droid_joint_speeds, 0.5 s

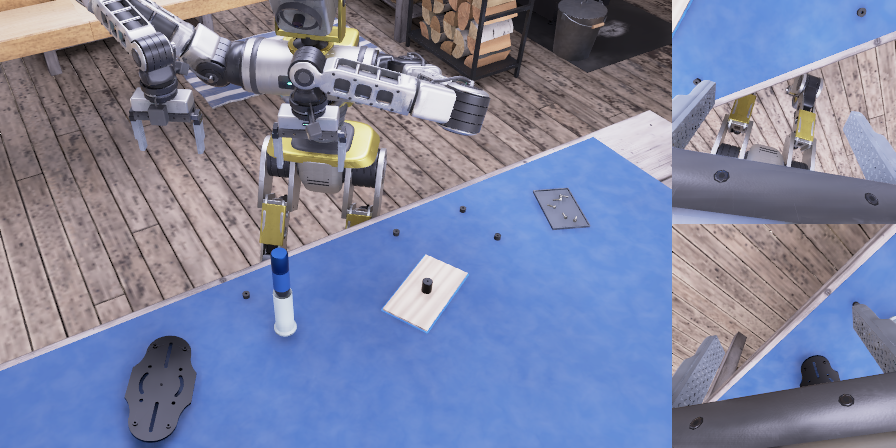R joints -18 132 40 120 -49 83 -137, 330 -231 1070, 0 0 -100, -10 99 0, 110. L joints 110 27 -79 110 -66 102 -87, 336 61 1071, 0 0 -100, 10 -100 0, 110. Torso joints 357. Base. Camera 1341 304 1854, -72 -14 -68, -19 98 0

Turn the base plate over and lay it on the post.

[-0.08, 0.10, 0.06, -0.05, 0.02, -0.05, -0.04, 0.00, 0.00, 0.09, 0.01, 0.07, 0.02, 0.01, 0.07, 0.00, 0.000, 0.051, 0.008, 0.593]
